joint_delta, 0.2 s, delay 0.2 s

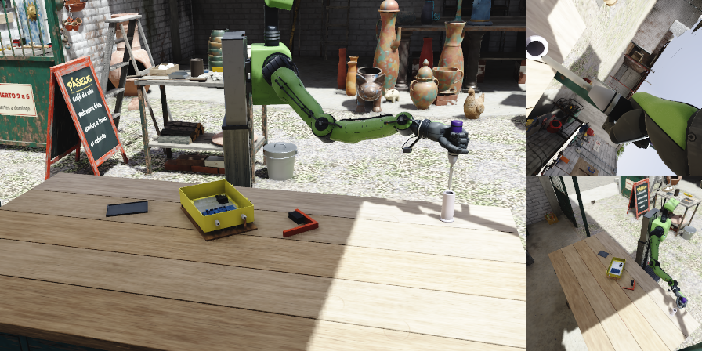R joints 38 47 58 -24 -56, 637 -708 1039, 27 -96 -6, 96 27 -7, 0, tips 36 64 102, 20 35 71, 5 34 70, -9 30 65. Torso joints 649. Base. Camera 25 -2305 1590, -1 93 -37, 100 0 -3

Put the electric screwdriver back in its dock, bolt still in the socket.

R498500506494504500t498503498i502510484m500508487r499512491 B500500500
